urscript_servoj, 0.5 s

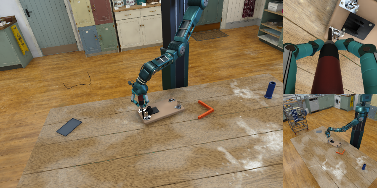R joints 82 41 52 -25 -60 -141, 119 -574 147, -2 -1 -100, 43 90 -2, 24, tips 0 -21 152, 17 10 151, -18 10 152. Torso joints 755. Base. Camera 897 -1123 870, -67 48 -56, 64 76 -11
servoj([1.4262, 0.7170, 0.9140, -0.4424, -1.0549, -2.4549])
rq_move(214)
set_thumb([0.000, -0.021, 0.152])
set_index([0.017, 0.010, 0.151])
set_middle([-0.018, 0.010, 0.152])
set_torso([0.755])
set_base([0.000, 0.000, 0.0000])

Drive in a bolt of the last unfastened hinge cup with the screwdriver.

servoj([1.4262, 0.7066, 0.9554, -0.4371, -1.0848, -2.4698])
rq_move(239)
set_thumb([0.000, 0.001, 0.140])
set_index([-0.008, -0.007, 0.134])
set_middle([0.009, -0.006, 0.134])
set_base([0.000, 0.000, 0.0001])
